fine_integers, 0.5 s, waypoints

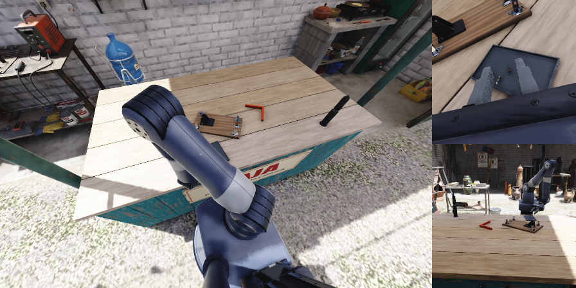R 388 31 815, 64 -62 -45, -70 -72 0, 36. Base. Camera 9 132 1469, 54 -18 -82, -31 -95 0
38837,3144,81459,22118,-9019,13558,3565,0,0,0

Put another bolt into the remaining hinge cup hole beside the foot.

38973,3058,80602,22129,-9014,13519,3565,-23,27,0
